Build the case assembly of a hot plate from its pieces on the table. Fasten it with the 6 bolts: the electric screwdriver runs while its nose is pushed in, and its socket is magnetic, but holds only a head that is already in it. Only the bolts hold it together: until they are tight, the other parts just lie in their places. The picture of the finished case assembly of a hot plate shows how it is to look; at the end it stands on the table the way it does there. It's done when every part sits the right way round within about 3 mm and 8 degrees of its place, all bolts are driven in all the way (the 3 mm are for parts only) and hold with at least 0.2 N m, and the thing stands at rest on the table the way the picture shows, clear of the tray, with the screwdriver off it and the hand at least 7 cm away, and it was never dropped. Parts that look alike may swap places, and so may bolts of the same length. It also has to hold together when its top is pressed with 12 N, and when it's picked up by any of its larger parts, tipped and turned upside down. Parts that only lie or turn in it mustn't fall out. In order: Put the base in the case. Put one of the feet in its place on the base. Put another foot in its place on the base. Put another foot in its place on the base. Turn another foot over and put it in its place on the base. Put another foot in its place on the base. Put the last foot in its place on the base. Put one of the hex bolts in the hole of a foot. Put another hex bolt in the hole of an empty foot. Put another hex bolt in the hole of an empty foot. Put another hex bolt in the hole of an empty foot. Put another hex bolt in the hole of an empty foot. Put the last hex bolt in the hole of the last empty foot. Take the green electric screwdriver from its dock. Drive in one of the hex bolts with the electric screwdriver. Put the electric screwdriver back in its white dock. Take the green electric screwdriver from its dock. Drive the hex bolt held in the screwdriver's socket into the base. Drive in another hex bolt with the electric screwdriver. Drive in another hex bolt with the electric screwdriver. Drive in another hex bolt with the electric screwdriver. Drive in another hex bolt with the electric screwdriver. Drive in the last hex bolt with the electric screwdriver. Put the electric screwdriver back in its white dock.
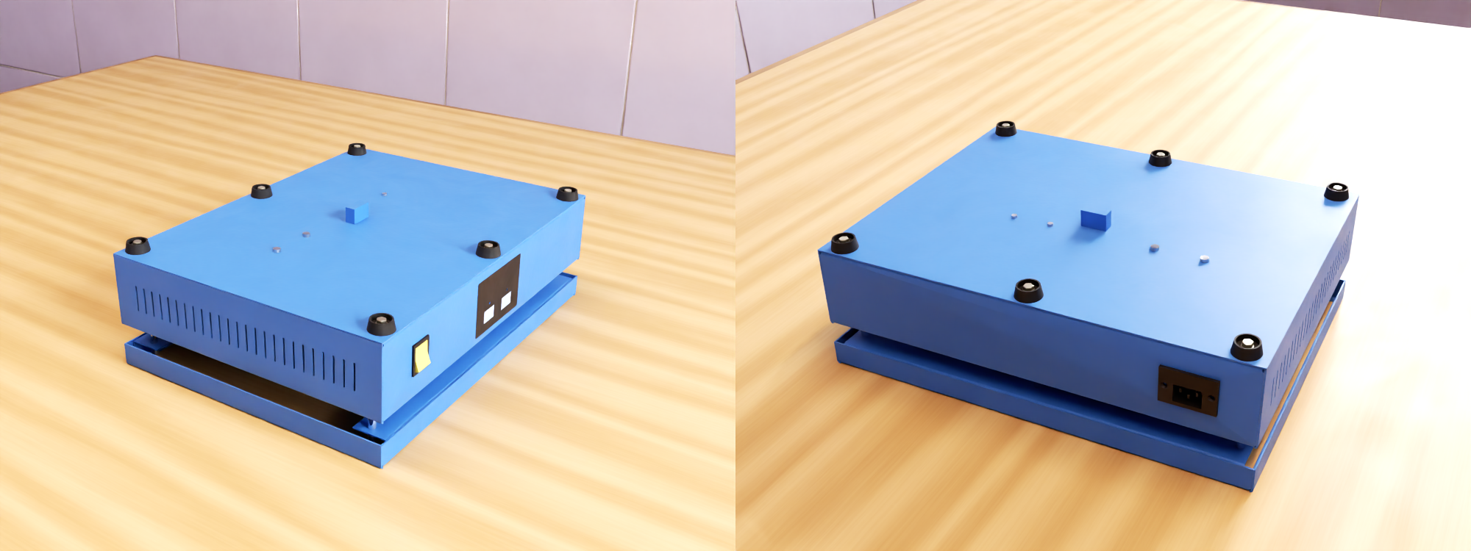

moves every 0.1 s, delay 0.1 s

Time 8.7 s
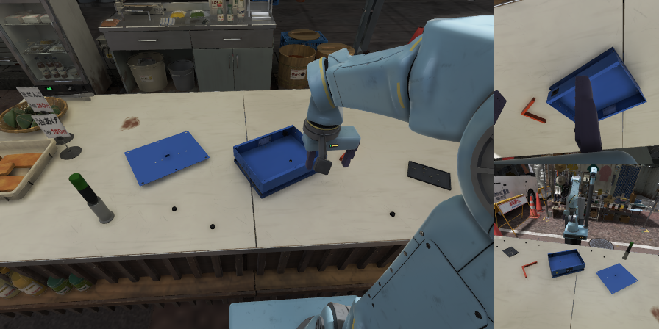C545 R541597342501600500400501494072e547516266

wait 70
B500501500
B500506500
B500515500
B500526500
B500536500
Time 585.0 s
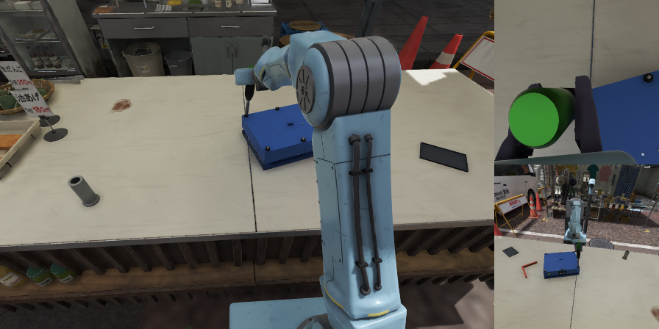C545 R511590436476553582597506524030e536534319

R508501504495500506500
R508502504495500506500
R507502503496499505500
R507502502
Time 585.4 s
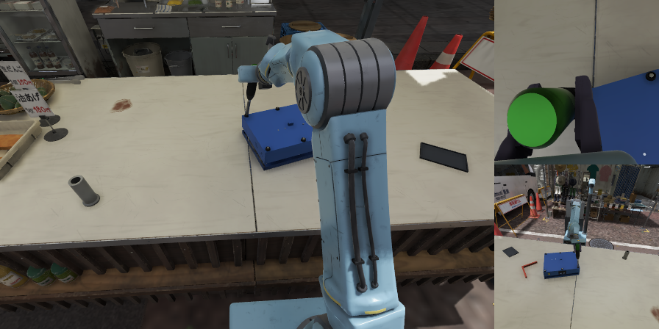C545 R512590438473555579596511525031e535536320

hold
hold
hold
hold
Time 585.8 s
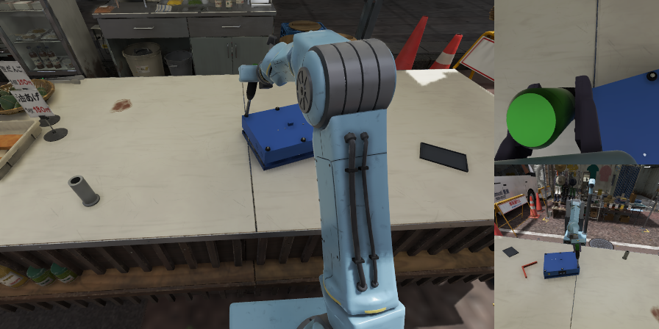C545 R512590438473555579596512525031e536536321

hold
hold
hold
hold
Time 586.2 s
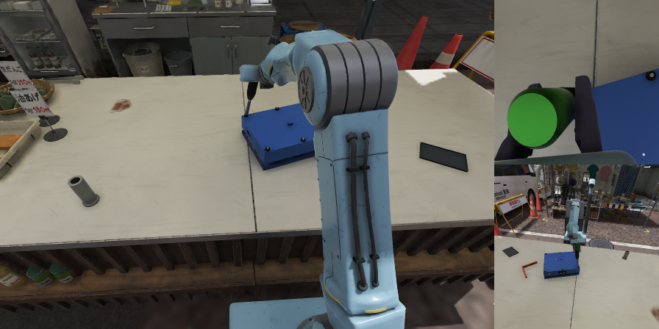C545 R513590438472555579596513525030e536536321

hold
hold
hold
hold
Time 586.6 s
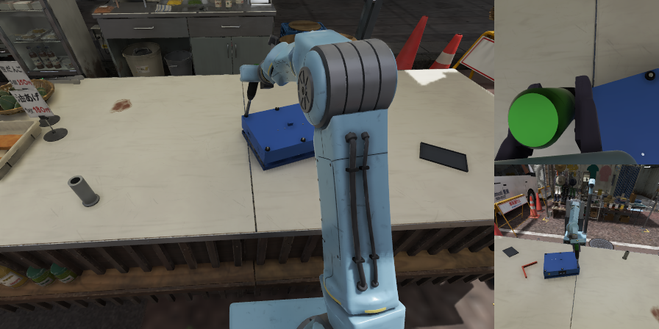C545 R513590438473555579596512525030e536536321

hold
hold
hold
hold
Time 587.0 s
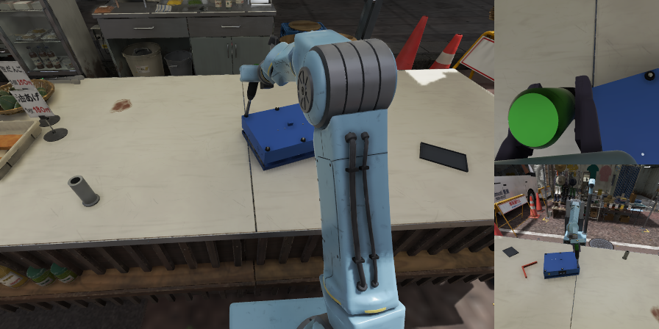C545 R513590438473556579596512525030e536536321

hold
hold
hold
hold
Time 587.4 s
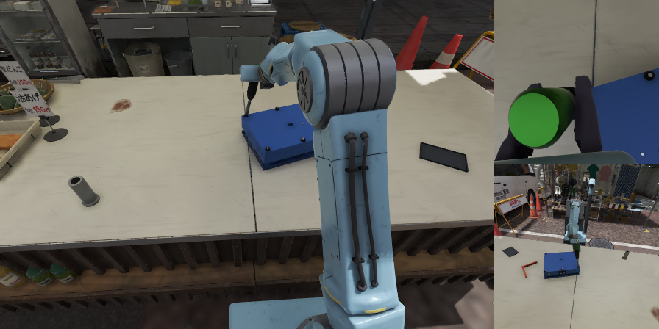C545 R513590438473556579596512525030e536536321

hold
hold
hold
hold
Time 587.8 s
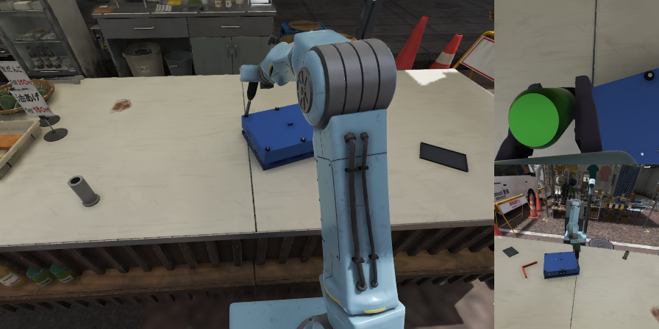C545 R513590438473556579596512525030e536536321

hold
hold
hold
hold
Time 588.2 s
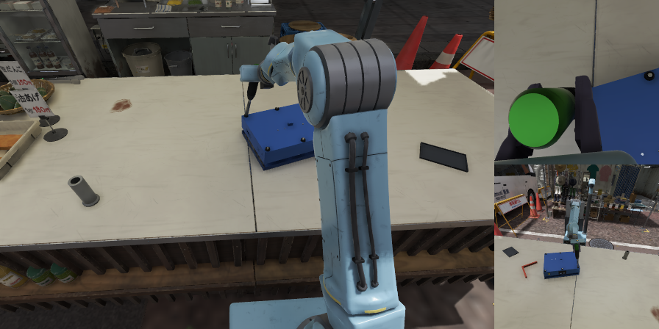C545 R513590438473555579596512525030e536536321

hold
hold
hold
hold
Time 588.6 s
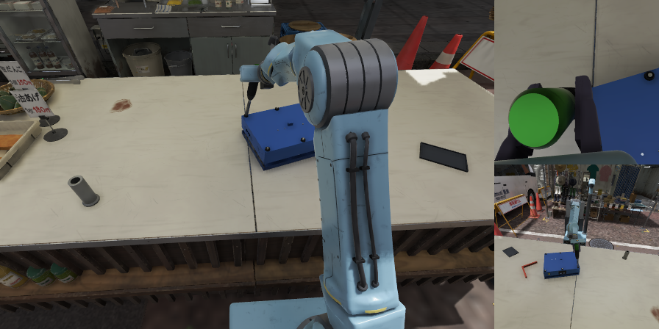C545 R513590438473555579596512525030e536536321

hold
hold
hold
hold
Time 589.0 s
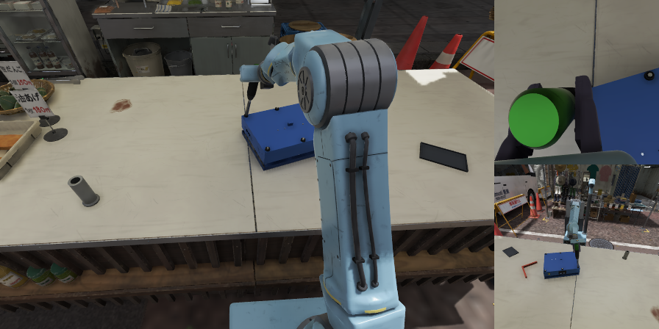C545 R513590438473555579596512525030e536536321

hold
hold
hold
hold
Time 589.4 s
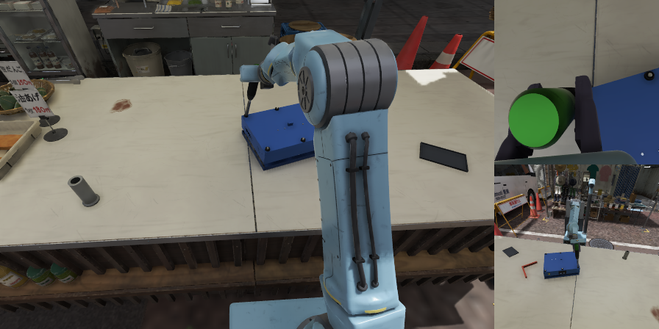C545 R513590438473555579596512525030e536536321

hold
hold
hold
hold
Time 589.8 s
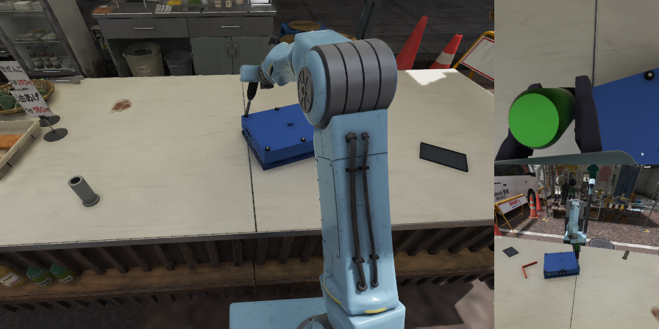C545 R513590438473555579596512525030e536536321

hold
hold
hold
hold
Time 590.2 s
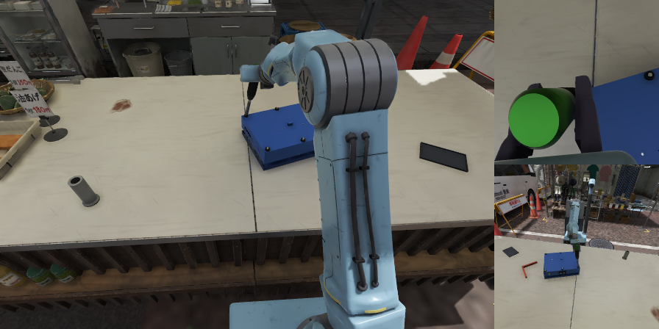C545 R513590438473555579596512525030e536536321

R504501502498500502500
R506501504496500503500
R507501505495500504500
R507501506495500504500
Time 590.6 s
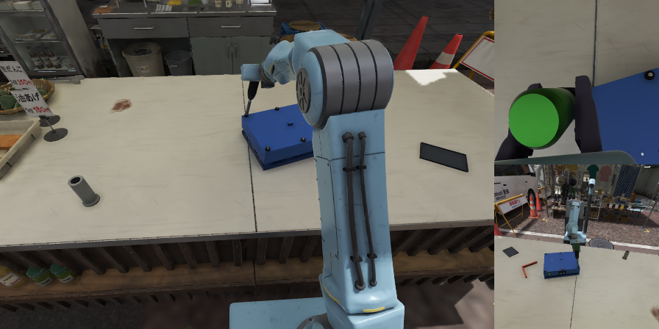C545 R514591439472558577596515524030e535537322

R507502505495499504500
R506502505496499503500
hold
R500501501499500499500
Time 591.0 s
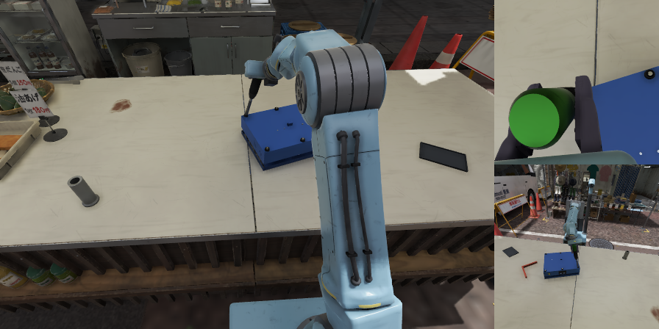C545 R516591441468560573595521524030e536539325

hold
R500501500
hold
hold
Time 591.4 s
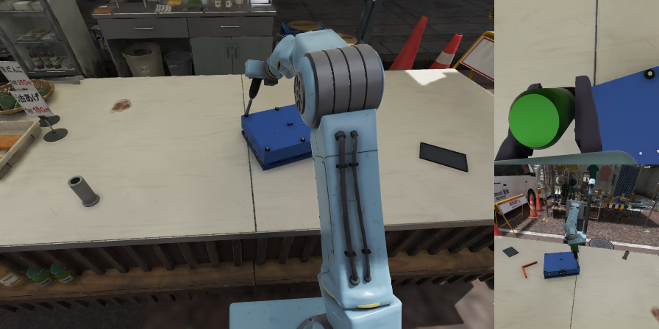C545 R516591441468560573595521524030e535539325

hold
hold
hold
hold
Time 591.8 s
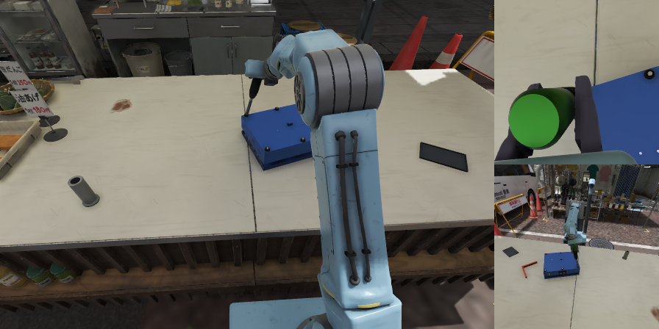C545 R516591441468560573595520524030e535539325

hold
hold
hold
hold
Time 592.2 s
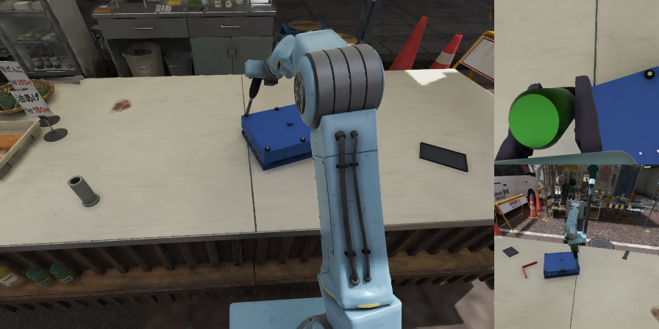C545 R516591441468560573595520524030e535539325

hold
hold
hold
hold
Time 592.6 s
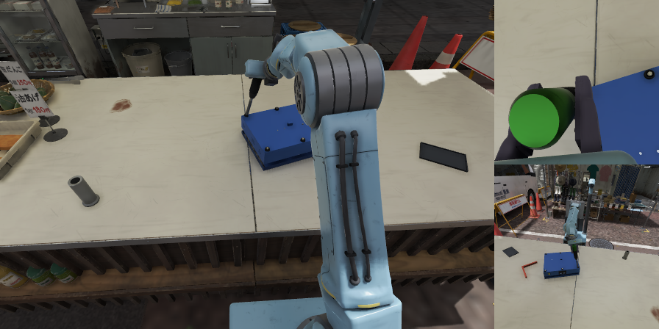C545 R516591441468560573595520524030e535539325

R500501501499500500500
R501502503497500500500
R501502505496500500500
R501502506495499500500
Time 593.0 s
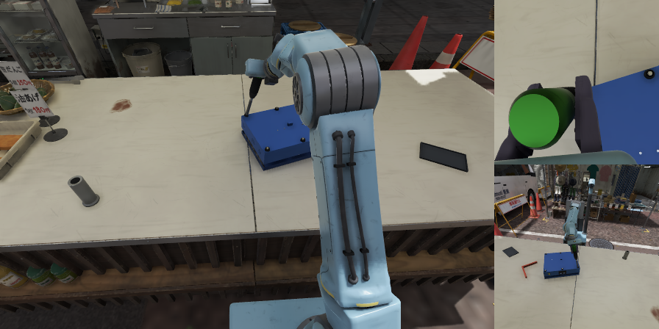C545 R516591442468562571595522524030e534540326

R501503506495499500500
R501503506496500499500
R500502504497500499500
hold
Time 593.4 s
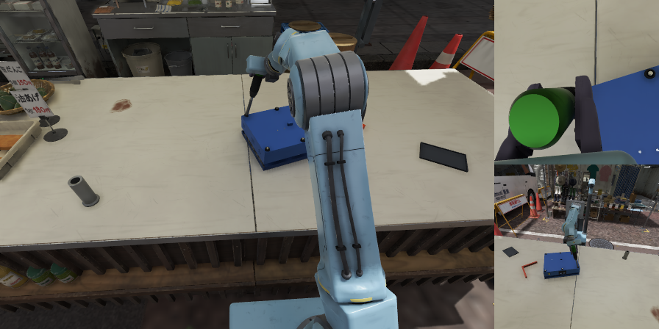C545 R516591444467566567594524523030e533543330

hold
hold
hold
hold
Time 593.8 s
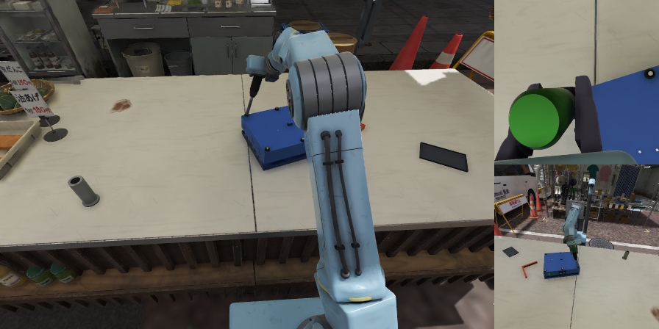C545 R516591444467566567594524523030e533543330

R500502500
hold
hold
hold
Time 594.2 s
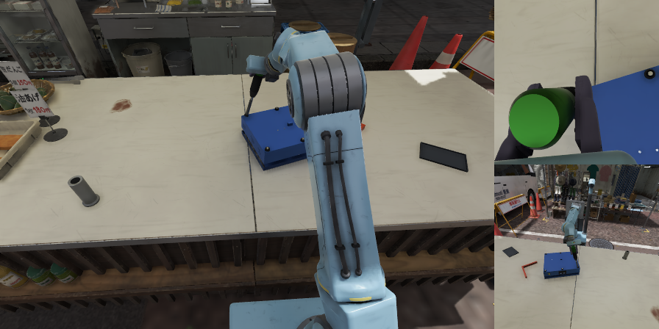C545 R516591444467566567594524523030e533543330

hold
hold
hold
hold
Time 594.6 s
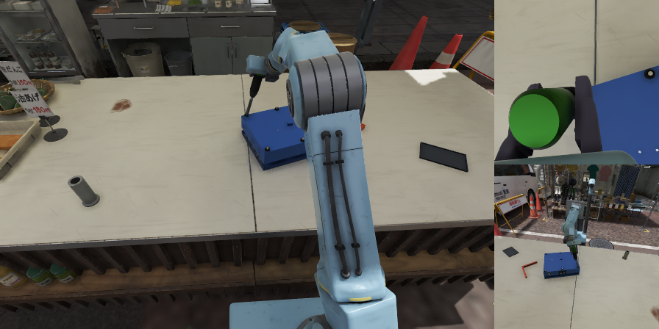C545 R516591444467566567594524523030e533543330

hold
hold
hold
hold
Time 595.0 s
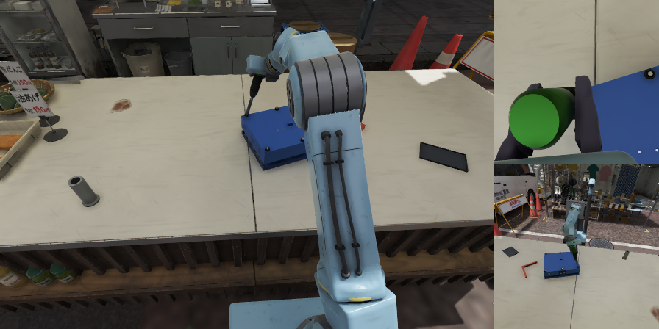C545 R516591444467566567594524523030e533543330

hold
hold
hold
hold
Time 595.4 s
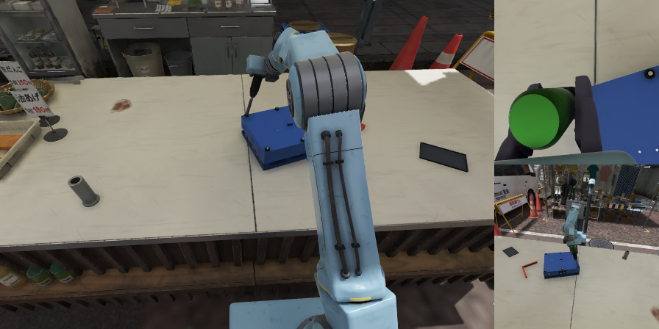C545 R516591444467566567594524523030e533543330

hold
hold
hold
hold
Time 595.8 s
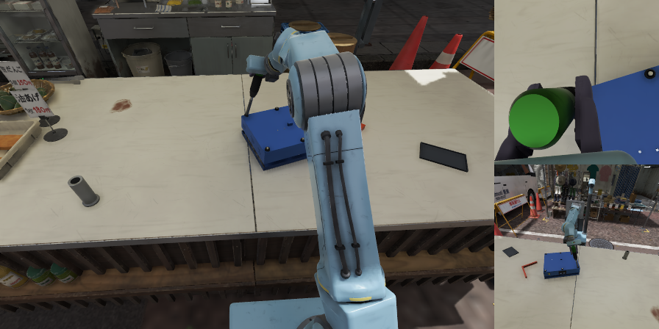C545 R516591444467566567594524523030e533543330

hold
hold
hold
hold
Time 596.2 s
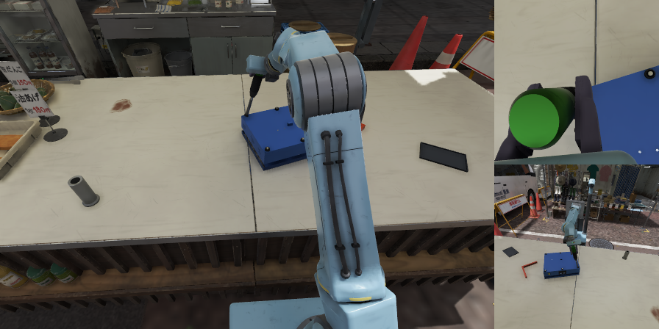C545 R517591444467566567594524523030e533543330

hold
hold
hold
hold
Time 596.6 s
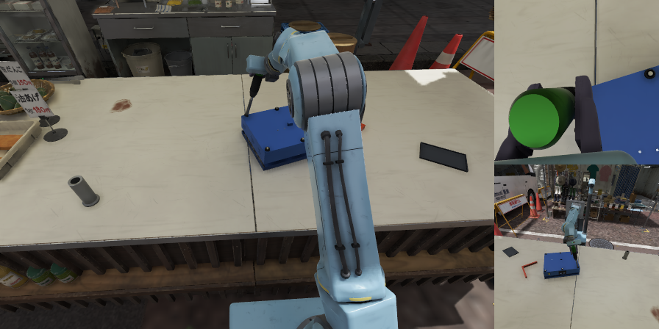C545 R516591444467566567594524523030e533543330

hold
hold
hold
hold
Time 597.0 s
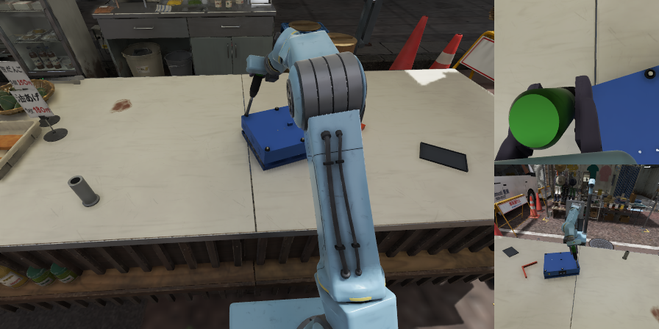C545 R516591444467566567594524523030e533543330

hold
hold
hold
hold
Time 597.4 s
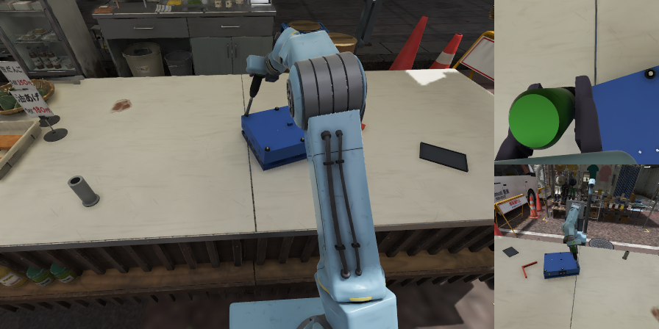C545 R516591444467566567594524523030e533543330

hold
hold
hold
hold
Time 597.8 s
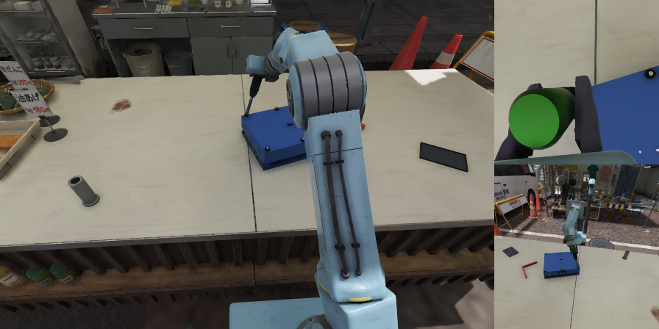C545 R516591444467566567594524523030e533543330

hold
hold
hold
hold
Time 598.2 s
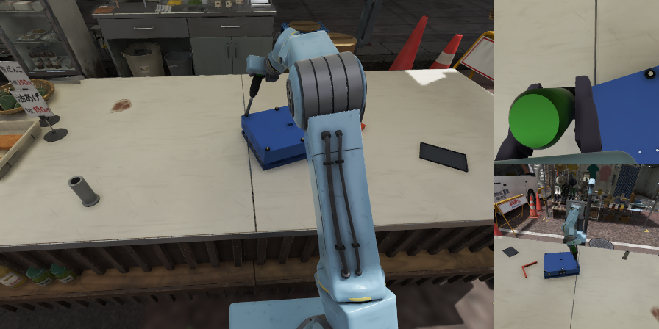C545 R516591444467566567594524523030e533543330

hold
hold
hold
hold
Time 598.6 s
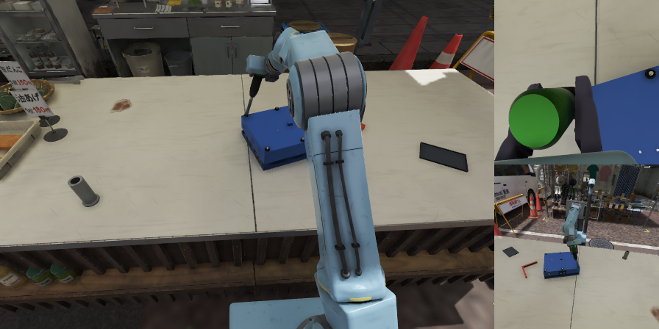C545 R516591444466566567594525523030e533543330

hold
hold
R501501500
R501499500499500499500
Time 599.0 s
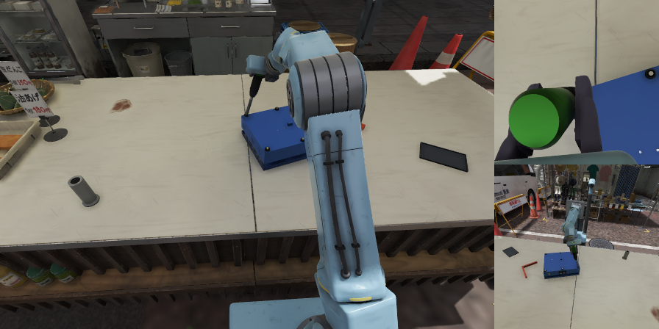C545 R516591444467566567594524523030e533543330

R501497500
R500495500
R499493500
R500493500
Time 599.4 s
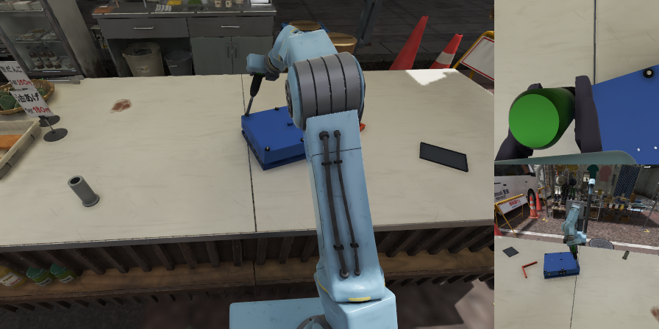C545 R516590444467567566595524523030e533544330

R501494499500500501500
R500494499
R500494500
R500494500
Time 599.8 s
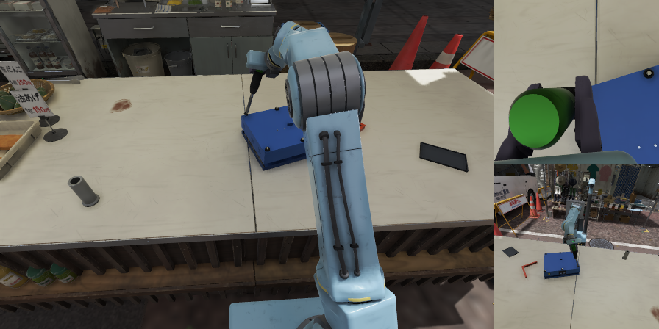C545 R517588444467567566594524523030e533543329

R501494500
R500494500
R500496500
hold
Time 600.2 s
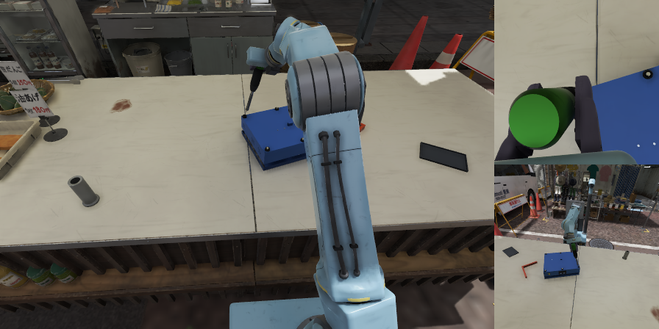C545 R517586444467567566594524523030e533543329

hold
hold
hold
hold
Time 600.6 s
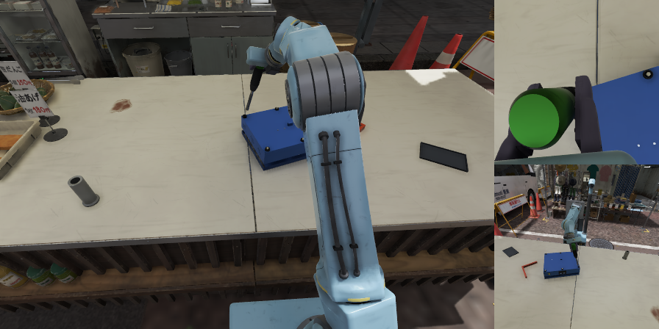C545 R517586444467567566594524523030e533543329

hold
hold
hold
hold
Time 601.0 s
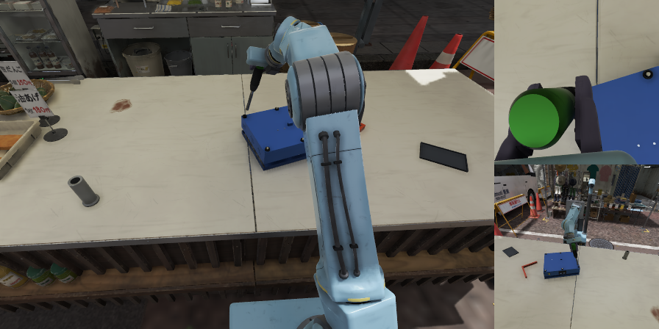C545 R517586444467567566594524523030e533543329

hold
hold
hold
hold
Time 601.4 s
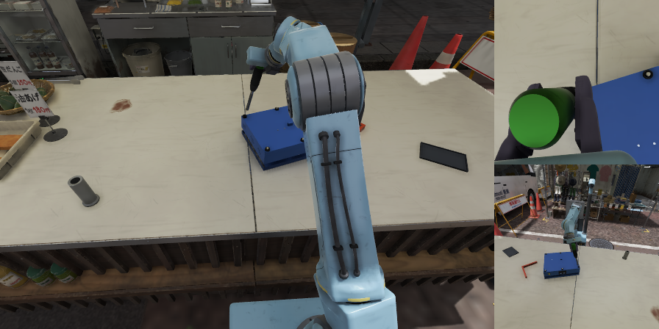C545 R517586444467567566594524523030e533543329

hold
hold
hold
hold
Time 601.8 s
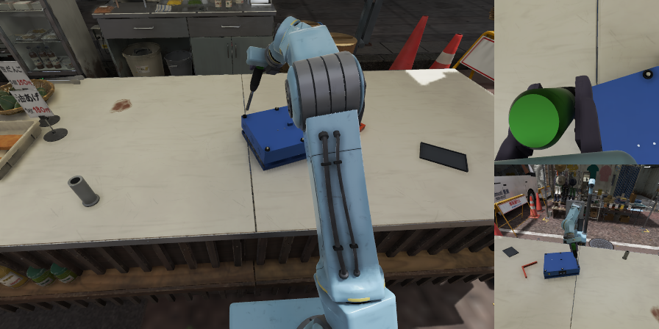C545 R517586444467567566594524523030e533543329

hold
hold
hold
hold
